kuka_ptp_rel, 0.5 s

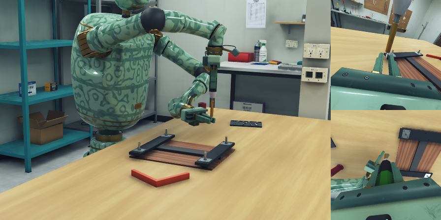R joints 120 14 -108 84 140 -95 74, 520 -40 235, -1 0 -100, 35 -94 -1, 30. L joints 70 18 -114 103 -14 -88 -42, 512 -36 88, 90 -42 -7, -42 -91 0, 16. Torso joints 273. Base. Camera 1163 -1779 502, -43 88 -20, 90 44 2

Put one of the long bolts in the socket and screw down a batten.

R: PTP_REL {A1 4.13, A2 6.01, A3 0.21, A4 7.89, A5 2.21, A6 -1.31, A7 2.00}
R: GRIP(0.5)
L: PTP_REL {A1 1.27, A2 5.97, A3 0.21, A4 7.83, A5 5.04, A6 1.11, A7 -0.02}
L: GRIP(11.8)
